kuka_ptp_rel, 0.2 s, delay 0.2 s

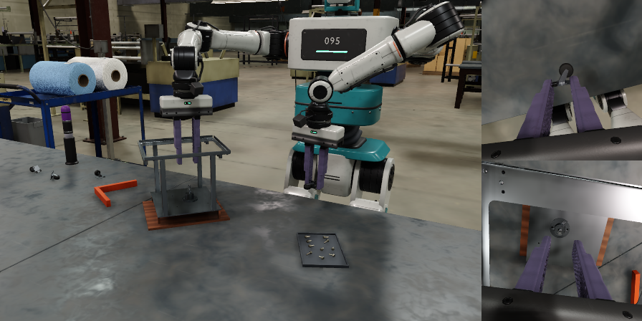R joints 96 30 -108 64 -79 79 -14, 590 -239 151, 1 -1 -100, 73 -68 1, 32. L joints 102 16 -123 98 -76 58 67, 409 55 78, -8 -4 -100, -11 -99 5, 24. Torso joints 372. Base. Camera 1436 398 459, -84 -47 -29, -49 87 0

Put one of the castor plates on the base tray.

R: PTP_REL {A1 2.63, A2 0.94, A3 2.26, A4 0.20, A5 3.13, A6 3.91, A7 1.42}
R: GRIP(34.9)
L: PTP_REL {A1 0.48, A2 4.72, A3 3.69, A4 3.64, A5 -1.83, A6 -4.22, A7 -10.83}
L: GRIP(0.0)
